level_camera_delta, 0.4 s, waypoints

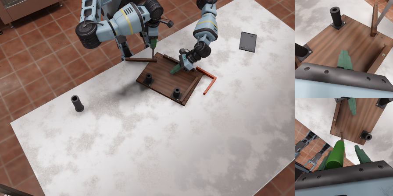R 33 994 890, -1 100 0, 3 0 -100, 66. L 151 1169 816, -71 67 -22, -5 27 96, 0. Base. Camera 1961, 1 88 48, 100 -1 0

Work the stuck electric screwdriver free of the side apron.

R508499501502531499499 L500518502502500497501 B500500500
